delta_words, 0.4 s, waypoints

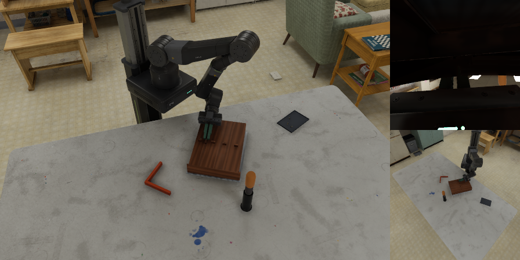R 21 1091 1028, -20 37 -91, 98 0 -21, 6. Base. Camera 1172, -2 71 70, 100 3 0

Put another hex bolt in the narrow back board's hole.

R down 1 open 15 B500500500
